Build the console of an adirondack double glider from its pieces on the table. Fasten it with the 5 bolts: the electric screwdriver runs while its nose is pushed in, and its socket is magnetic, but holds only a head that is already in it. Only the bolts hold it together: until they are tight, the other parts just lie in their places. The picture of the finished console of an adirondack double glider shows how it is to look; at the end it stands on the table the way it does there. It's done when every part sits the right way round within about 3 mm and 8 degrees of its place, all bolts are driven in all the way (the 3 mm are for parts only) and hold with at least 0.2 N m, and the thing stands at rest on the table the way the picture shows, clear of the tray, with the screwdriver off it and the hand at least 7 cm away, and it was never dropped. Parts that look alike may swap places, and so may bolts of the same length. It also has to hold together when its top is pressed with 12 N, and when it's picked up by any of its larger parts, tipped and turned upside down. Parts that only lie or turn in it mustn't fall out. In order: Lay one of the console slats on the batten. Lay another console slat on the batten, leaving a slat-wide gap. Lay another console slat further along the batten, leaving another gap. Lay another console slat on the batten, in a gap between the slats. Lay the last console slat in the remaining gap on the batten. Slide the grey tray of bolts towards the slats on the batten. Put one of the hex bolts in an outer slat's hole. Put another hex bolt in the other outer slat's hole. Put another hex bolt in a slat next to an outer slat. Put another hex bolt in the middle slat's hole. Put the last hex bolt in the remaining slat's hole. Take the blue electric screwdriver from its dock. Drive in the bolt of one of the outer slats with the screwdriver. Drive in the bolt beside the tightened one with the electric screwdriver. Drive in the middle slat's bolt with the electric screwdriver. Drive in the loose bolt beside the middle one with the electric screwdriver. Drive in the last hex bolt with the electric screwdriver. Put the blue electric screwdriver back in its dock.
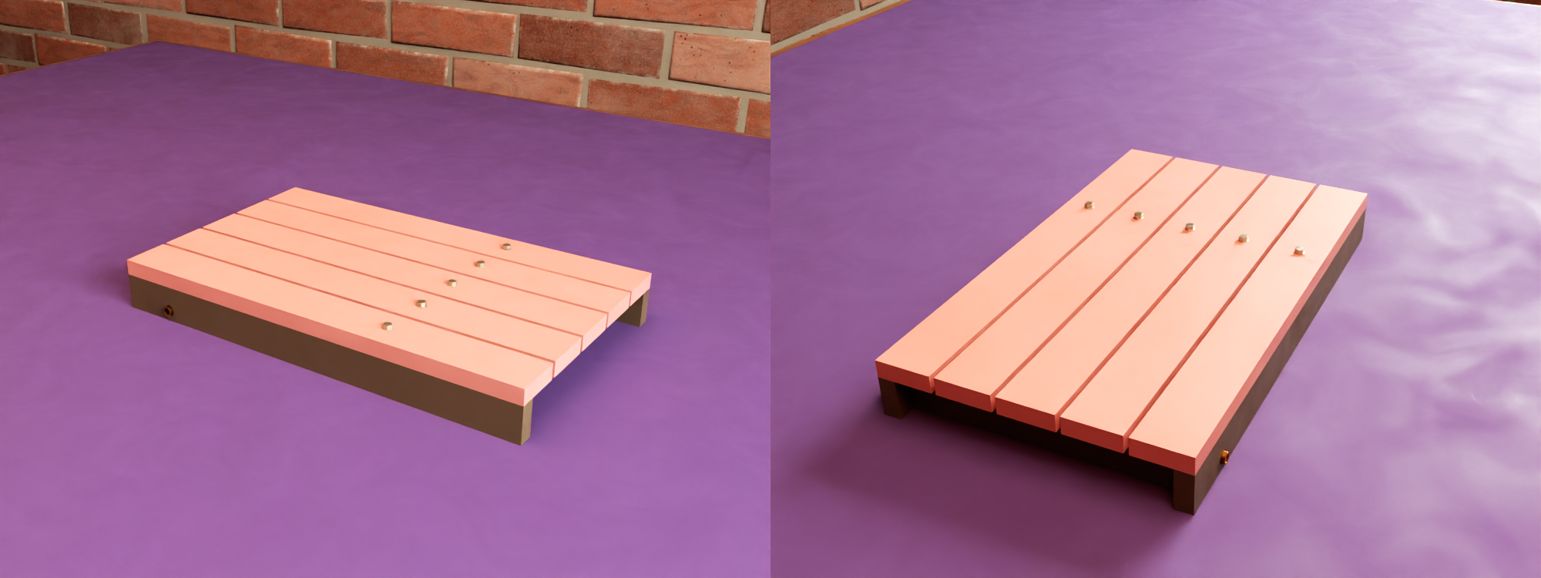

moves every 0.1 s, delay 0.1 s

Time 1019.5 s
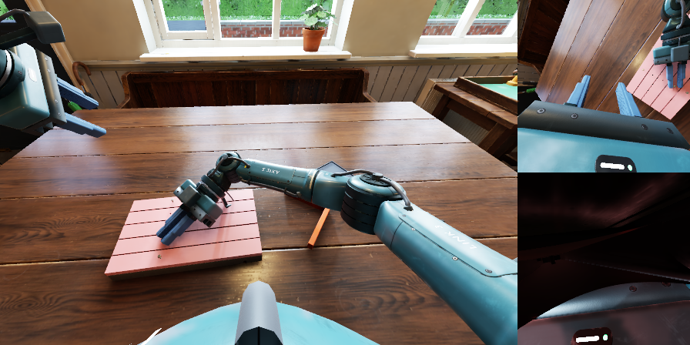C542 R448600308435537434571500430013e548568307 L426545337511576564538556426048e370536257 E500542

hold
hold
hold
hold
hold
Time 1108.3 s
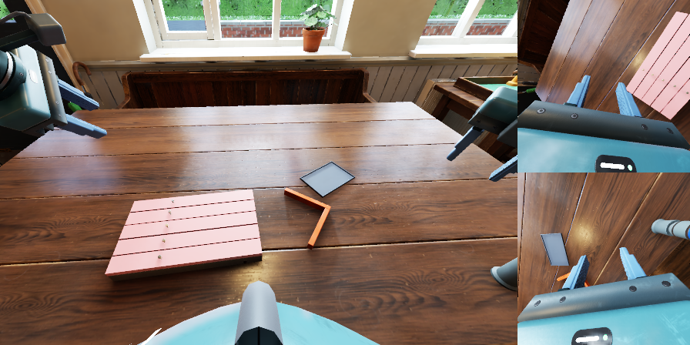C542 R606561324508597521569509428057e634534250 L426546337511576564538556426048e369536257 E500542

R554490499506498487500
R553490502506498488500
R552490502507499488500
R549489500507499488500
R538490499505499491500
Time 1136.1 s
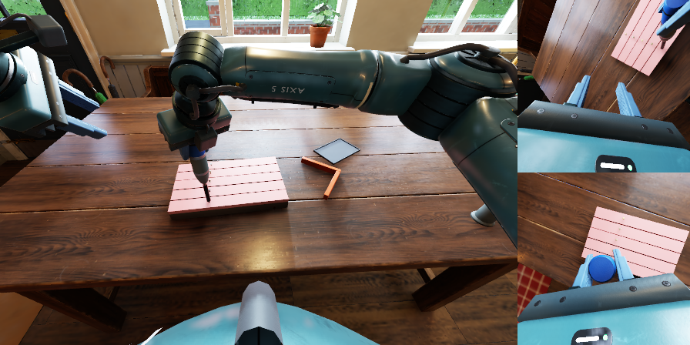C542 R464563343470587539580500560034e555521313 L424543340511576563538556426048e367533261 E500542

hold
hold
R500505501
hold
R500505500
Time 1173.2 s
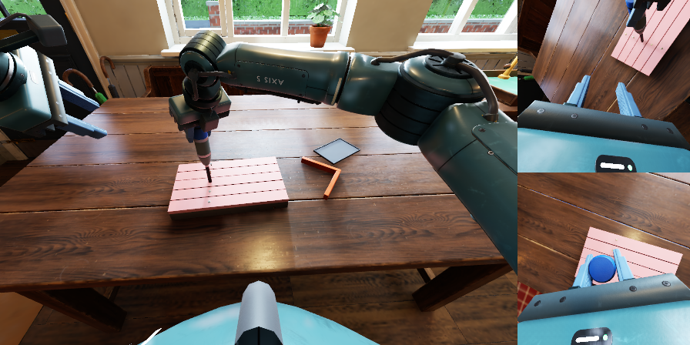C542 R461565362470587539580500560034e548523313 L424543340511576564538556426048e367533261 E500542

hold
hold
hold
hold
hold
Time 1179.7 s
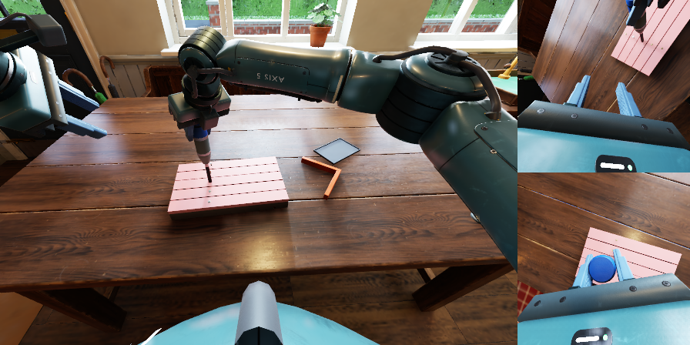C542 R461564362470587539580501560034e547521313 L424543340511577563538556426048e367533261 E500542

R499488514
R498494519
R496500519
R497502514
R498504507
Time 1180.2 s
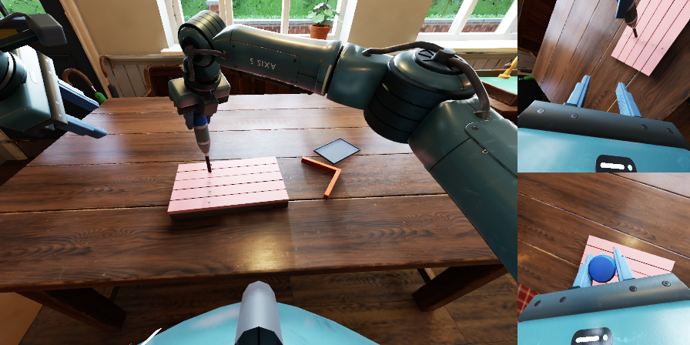C542 R460560370470587539580501560034e541522312 L424543340511576563538556426048e367533260 E500542

R500505502
R500505499
R500503499
hold
hold
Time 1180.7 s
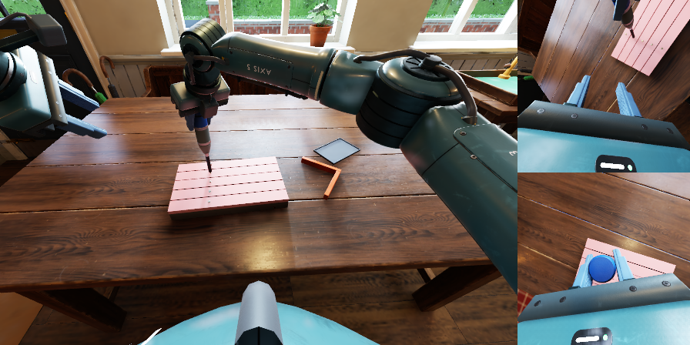C542 R460563371470587539580500560034e541523312 L424543340511576563538556426048e367533261 E500542

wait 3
R500502500
R500504500
hold
R500504500
R500505500
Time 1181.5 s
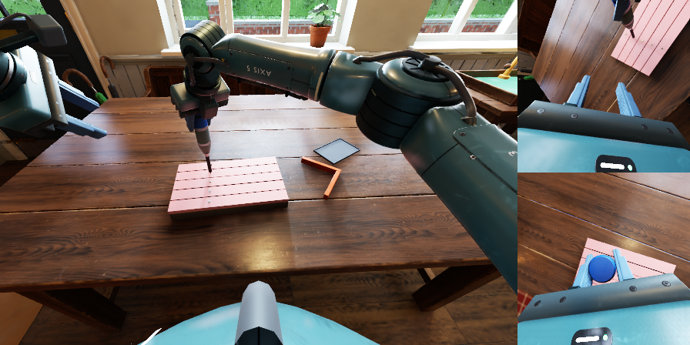C542 R460563371470587540580500560034e541523313 L424543340511576563538556426048e367533261 E500542

hold
hold
R500505500
hold
hold
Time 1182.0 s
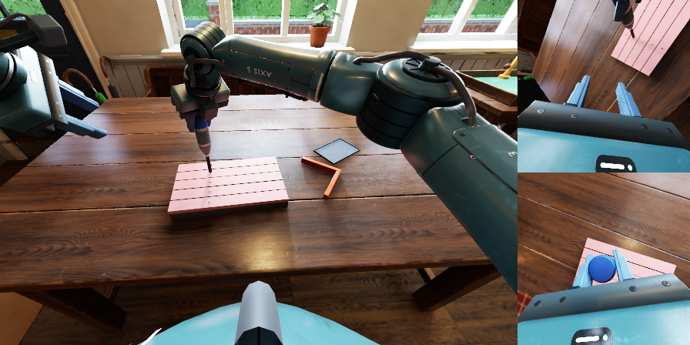C542 R460563371470587540580500560034e542523313 L424543340511576564538556426048e367533261 E500542

R500505500
hold
hold
R500505500
R499506500
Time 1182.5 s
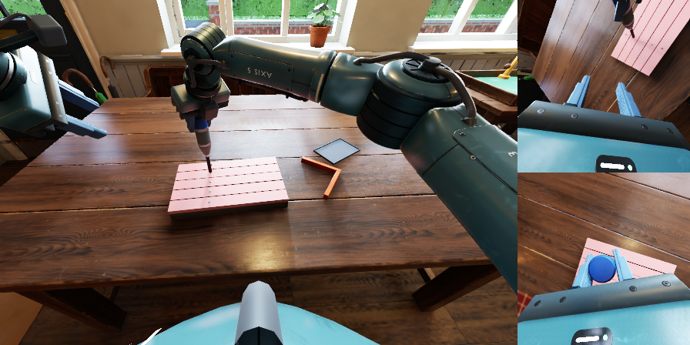C542 R460564371470587540580500560034e542523313 L424543340511576564538556426048e367533261 E500542

hold
hold
hold
hold
hold
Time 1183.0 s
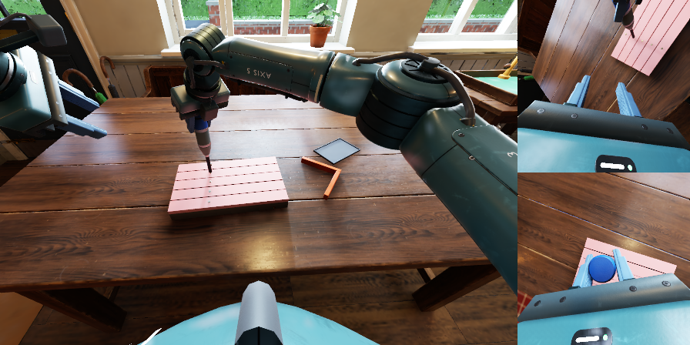C542 R460564371470587540580500560034e541524313 L424543340511576564538556426048e367533261 E500542

hold
hold
hold
hold
R500505500
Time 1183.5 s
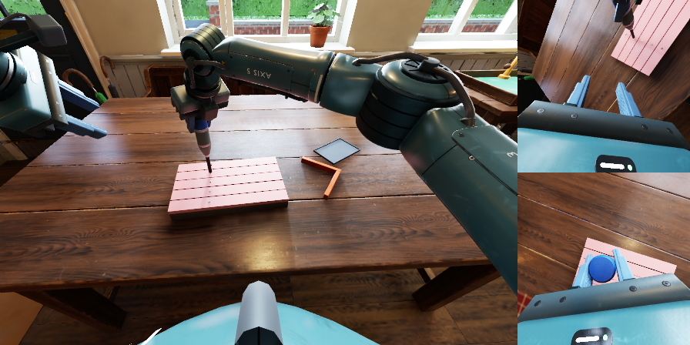C542 R460564371470587540580500560034e541524313 L424543340511576564538556426048e367533261 E500542

hold
hold
R500506500
hold
hold
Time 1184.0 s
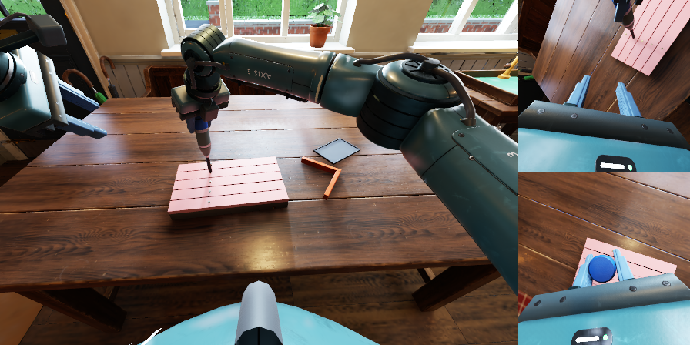C542 R460564371470587540580500560034e542524313 L424543340511576564538556426048e367533261 E500542

hold
hold
hold
R500506500
hold
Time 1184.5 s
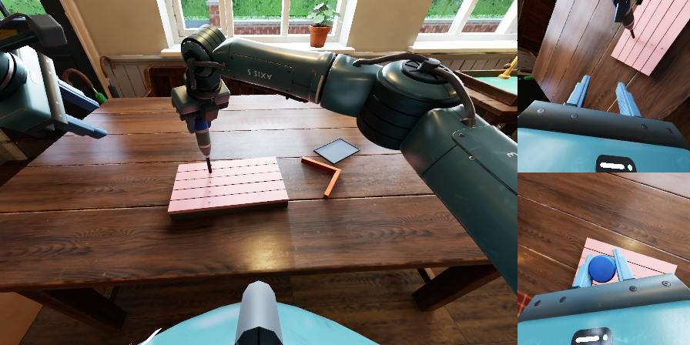C542 R460564371470587540580500560034e542524313 L424543340511576564538556426048e367533261 E500542

hold
hold
hold
hold
hold
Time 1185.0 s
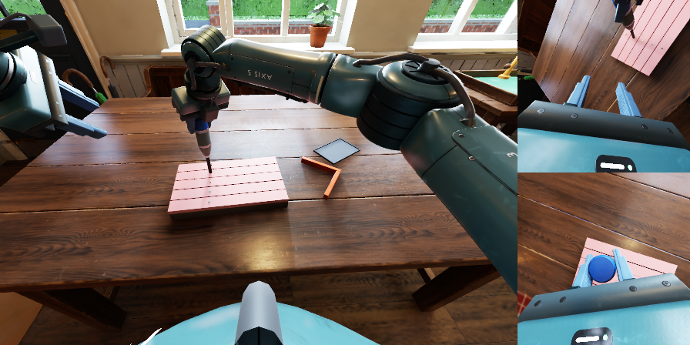C542 R460564371470587540580500560034e542524313 L424543340511576564538556426048e367533261 E500542

R500506501
hold
hold
hold
hold
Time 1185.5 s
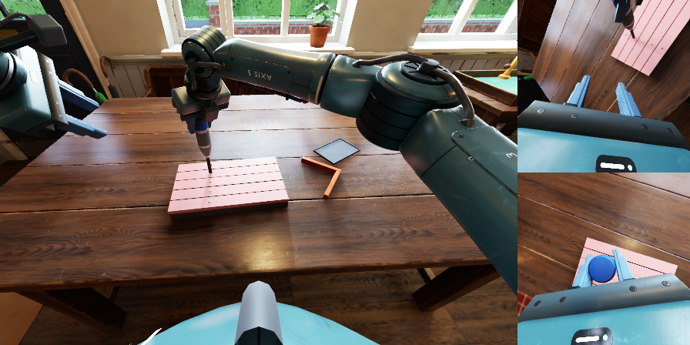C542 R460565371470587540580500560034e542524313 L424543340511576564538556426048e367533261 E500542

R499506500
hold
hold
hold
hold
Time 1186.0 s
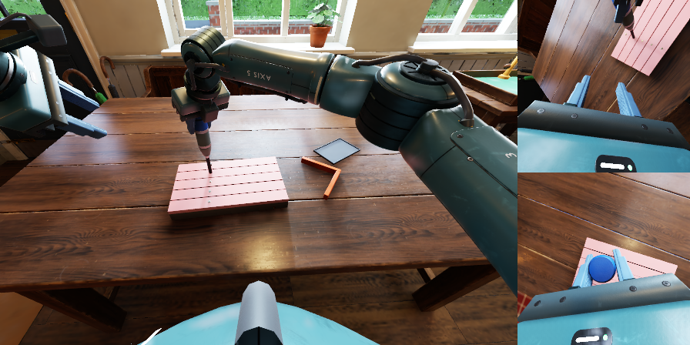C542 R460565371470587540580500560034e542524313 L424543340511576564538556426048e367533261 E500542

hold
hold
R500506500
hold
hold
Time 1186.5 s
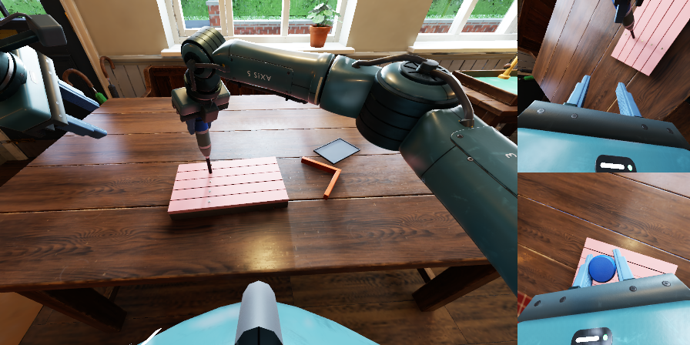C542 R460565371470587540580500560034e542524313 L424543340511576564538556426048e367533261 E500542

hold
hold
hold
R500506500
hold
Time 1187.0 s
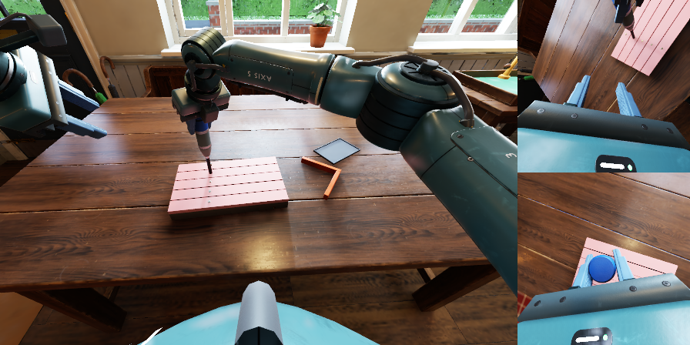C542 R460565371470587540580500560034e542524313 L424543340511576564538556426048e367533261 E500542

hold
hold
hold
R500506501
R500506501
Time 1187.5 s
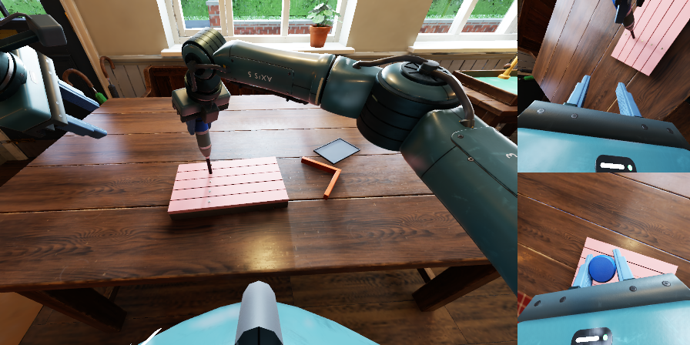C542 R460565371470587540579500561034e542524313 L424543340511576564538556426048e367533261 E500542

hold
hold
hold
hold
hold
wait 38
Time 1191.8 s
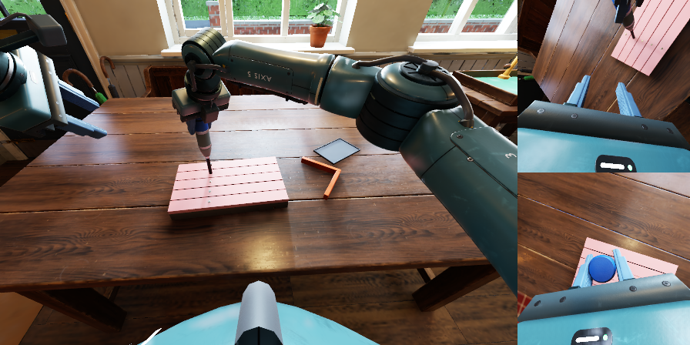C542 R460565371470587540580500560034e542524313 L424543340511576564538556426048e367533261 E500542

hold
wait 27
R500505500
R500500500
R500495501
R500490503
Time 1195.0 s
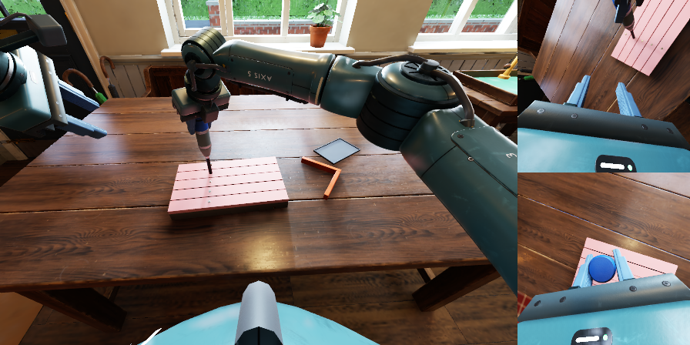C542 R460564371470587540580500560034e542524313 L424543340511576563538556426048e367533261 E500542

R500487506
R498486513
R497495518
R498501518
R498502514
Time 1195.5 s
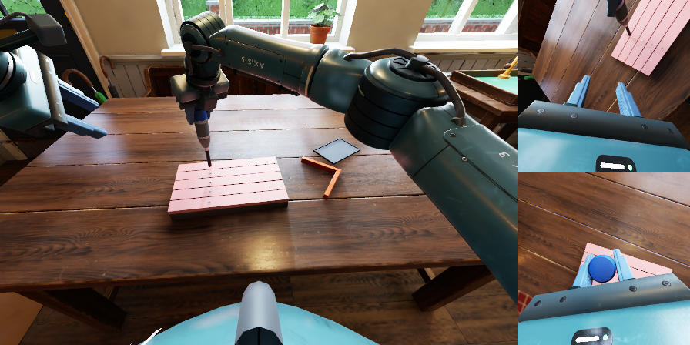C542 R459561377470587539580501561034e534524311 L424543340511577563538556426048e367533261 E500542

R499503508
R500504502
R500504500
R500505499
hold
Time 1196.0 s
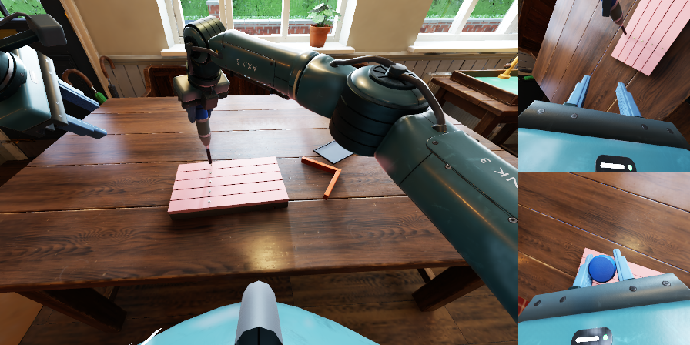C542 R459562380470587540580500561034e532525310 L424543340511576564538556426048e367533261 E500542

hold
R500504500
hold
hold
R500505500
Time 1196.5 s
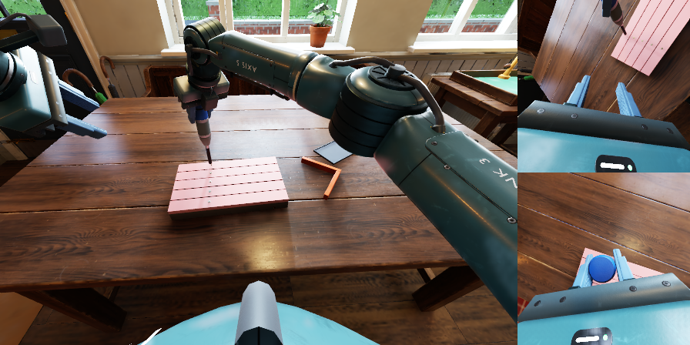C542 R459562380469587540580500561034e532525311 L424543340511576563538556426048e367533261 E500542

hold
R501506499
hold
R500506498
R499506499
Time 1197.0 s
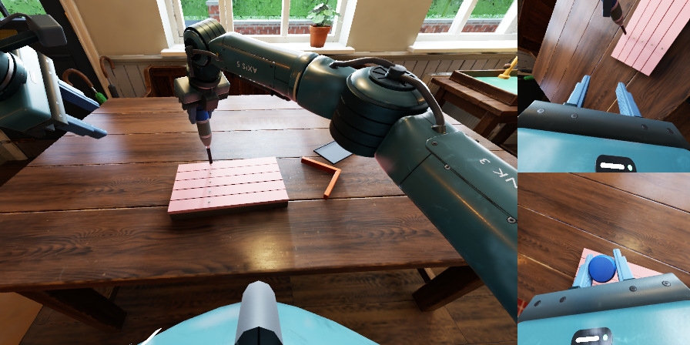C542 R459563380470587540580500561034e532525311 L424543340511576564538556426048e367533261 E500542

hold
R500506499
hold
R499506499
hold
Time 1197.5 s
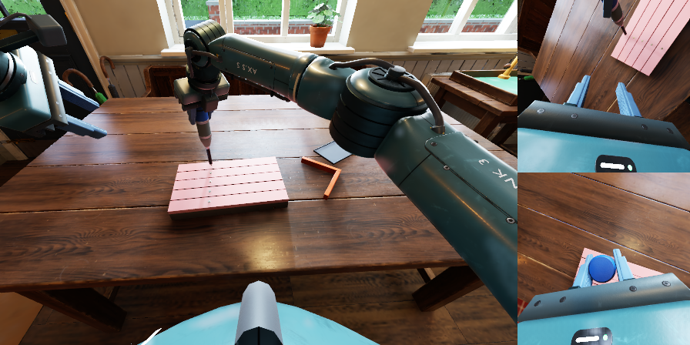C542 R459563380470587540580500560034e532525311 L424543340511576564538556426048e367533261 E500542

hold
R500506500
hold
R500506499
R499506499
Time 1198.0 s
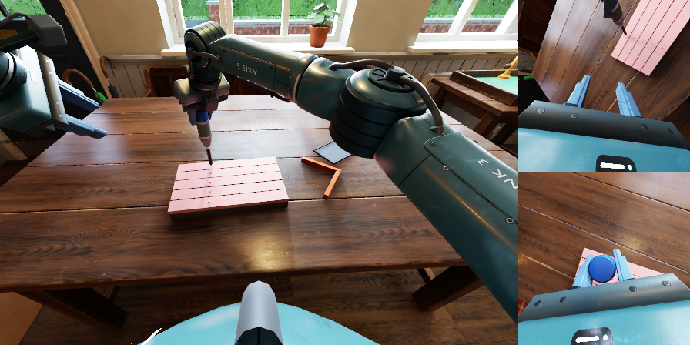C542 R459564380470587540580500560034e533525311 L424543340511576564538556426048e367533261 E500542

hold
hold
R500506500
hold
hold
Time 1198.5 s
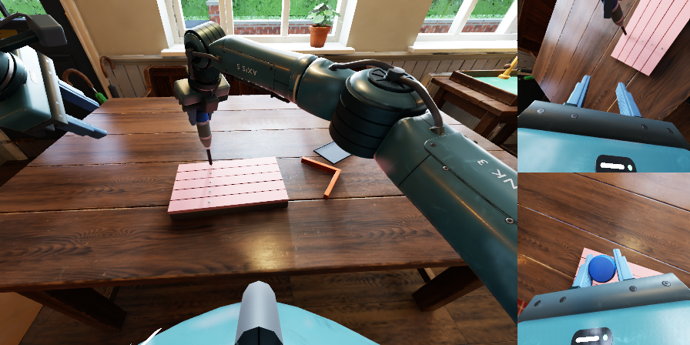C542 R459564380470587540580500561034e533525311 L424543340511576564538556426048e367533261 E500542

hold
hold
R499506499
hold
hold
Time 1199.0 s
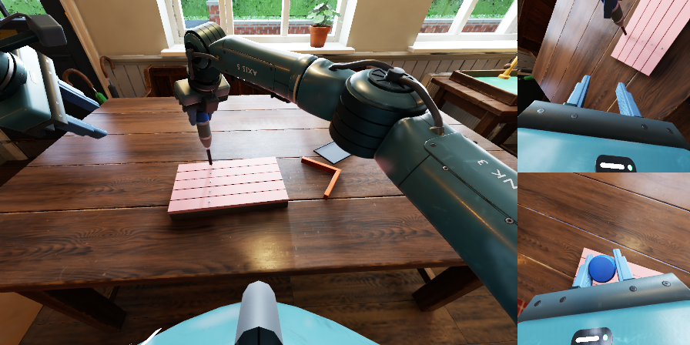C542 R459564380470587540580500560034e533525311 L424543340511576564538556426048e367533261 E500542

R500506500
hold
hold
R499507499
hold
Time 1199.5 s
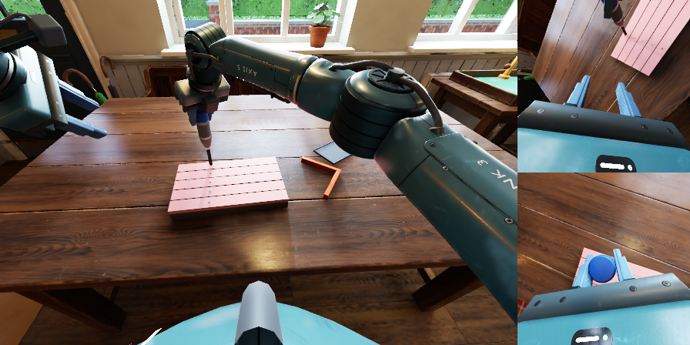C542 R459564380470587540580500560034e533526311 L424543340511576564538556426048e367533261 E500542

hold
R500506500
hold
hold
hold
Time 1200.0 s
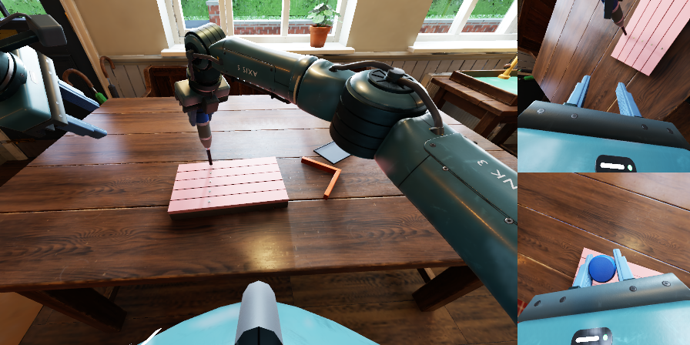C542 R459564380470587540580500560034e533526311 L424543340511576564538556426048e367533261 E500542

hold
hold
R499507499
hold
hold
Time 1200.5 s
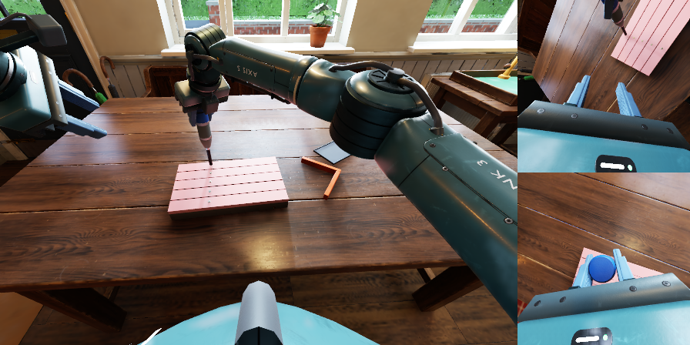C542 R459564380470587540580500560034e533526311 L424543340511576564538556426048e367533261 E500542

R500506500
hold
hold
hold
hold
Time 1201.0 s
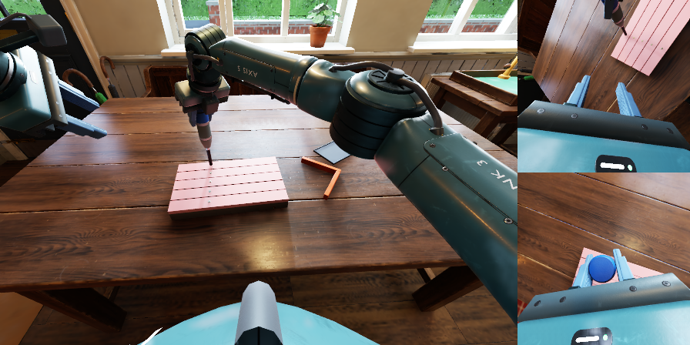C542 R459565380470587540580500560034e533526311 L424543340511576564538556426048e367533261 E500542

R499507499
hold
hold
R500506500
hold
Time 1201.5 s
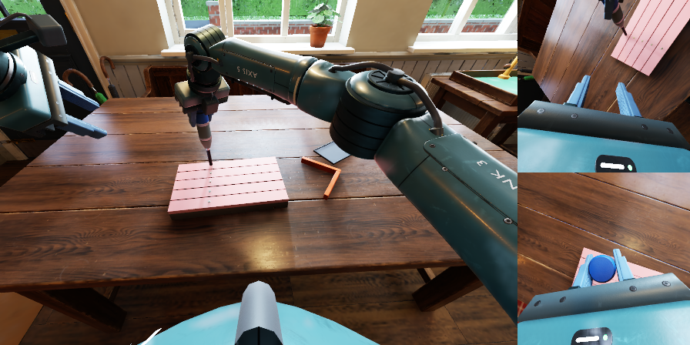C542 R459565380470587540580500561034e533526311 L424543340511576564538556426048e367533261 E500542

hold
hold
hold
R499507499
hold
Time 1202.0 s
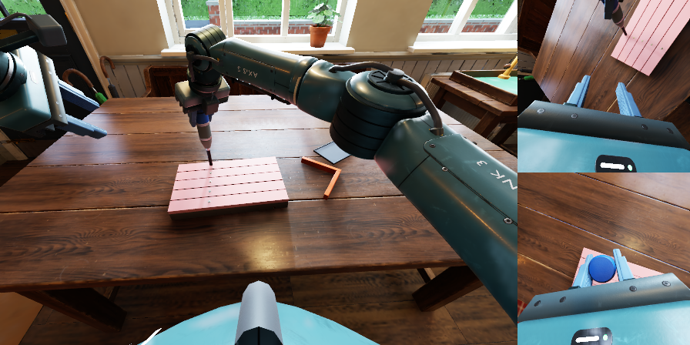C542 R459565380470587540580500560034e533526311 L424543340511576564538556426048e367533261 E500542

hold
R500506500
hold
hold
hold
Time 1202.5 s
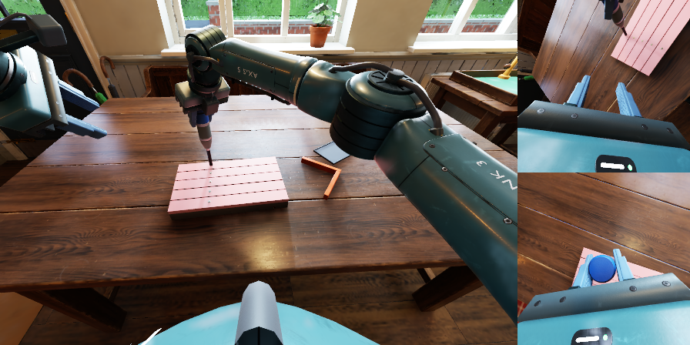C542 R459565380470587540580500560034e533526311 L424543340511576564538556426048e367533261 E500542

hold
hold
R499507499
R500507500499501500500
R500506500
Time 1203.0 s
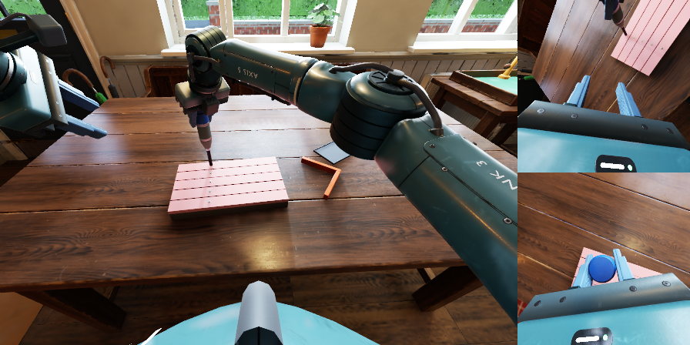C542 R459565380470587540580500560034e533526311 L424543340511576564538556426048e367533261 E500542

hold
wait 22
R499504500
R499500500
R499494500
R499487500
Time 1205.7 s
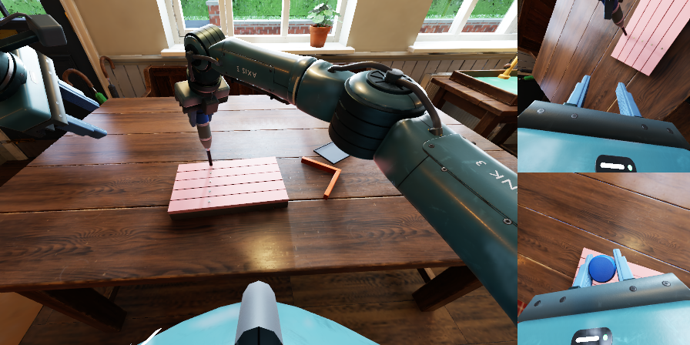C542 R459564380470587540580500560034e532525311 L424543340511576563538556426048e367533261 E500542

R501475499
R504460498500501501500
R515462497499504500500
R532474493498509499500
R546485490497513499500
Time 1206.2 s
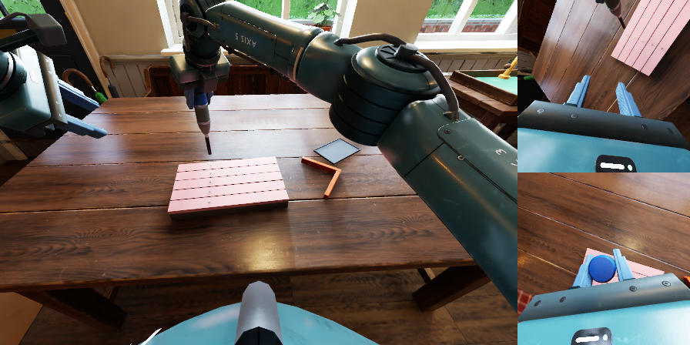C542 R463549379472587540582501557034e537517310 L424543340511576563538556426048e367533261 E500542

R552492488496515500500
R552496487495515500500e549488501
R554498488495515499500
R555497488495515499500
R555498487495516499500
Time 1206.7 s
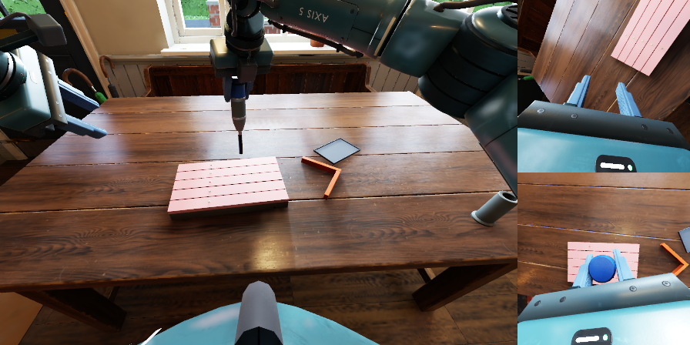C542 R491546373484591539595503532034e564511310 L424543340511576563538556426048e367533260 E500542

R555498487495516499500
R555498488495515499500
R555497488496516499500
R554498487497516499500
R554499485498516499500
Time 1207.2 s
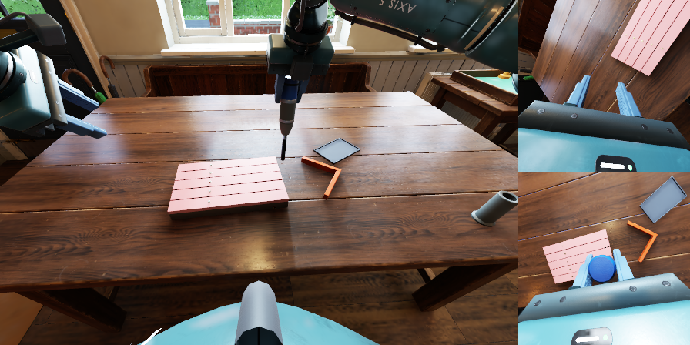C542 R520544366496593536600503503034e585510304 L424543340511576563538556426048e367533260 E500542

R553499485498516498500
R552498486498515498500
R553498486498516498500
R553498486499516498500e529500478
R553496487499516498500
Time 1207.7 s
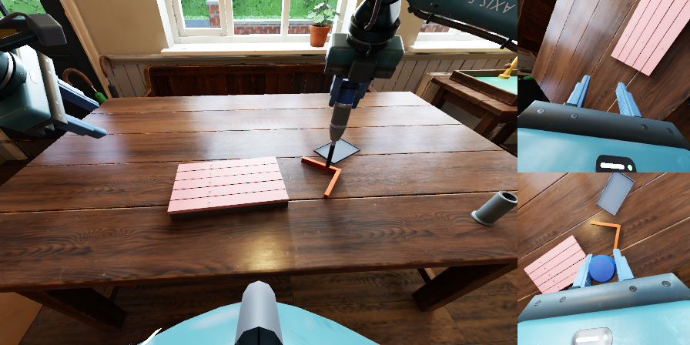C542 R549544358509594532596500474034e602511293 L424543340511576563538556426048e367533261 E500542

R554496487499516498500
R553497487500516498500
R553497487500515498500
R553496487500515498500
R552495486501516498500
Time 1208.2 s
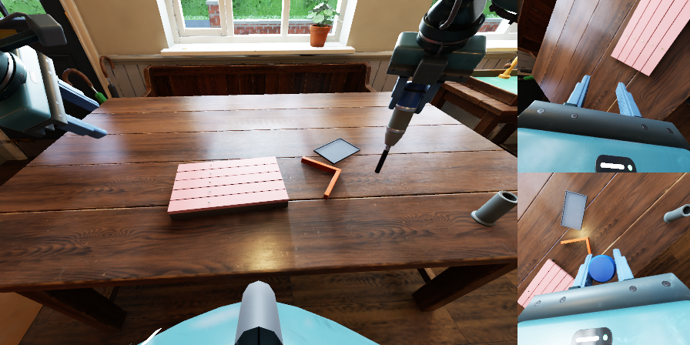C542 R578543351521594527585497447034e615514281 L424543340511576563538556426048e367533260 E500542

R553495485502516498500e518504475
R551495485502515497500
R551495486502515497500
R550496486503515497500
R550497486503515497500
